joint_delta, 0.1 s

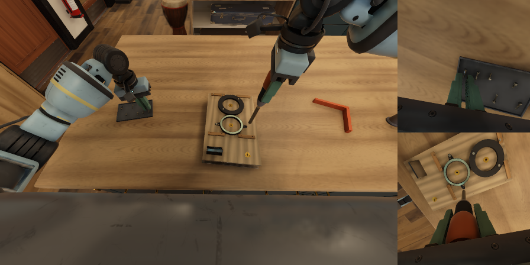R joints 133 41 -88 107 -79 95 -9, 490 -180 206, 1 2 -100, 97 -26 0, 37. L joints 87 33 -49 84 65 -98 46, 589 224 31, 3 -15 -99, -15 98 -16, 8. Torso joints 348. Base. Camera 202 1 473, 51 1 -86, 1 -100 0

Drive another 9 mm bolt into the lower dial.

R496498499501496496503464 L493500501497500508495501 B500500500
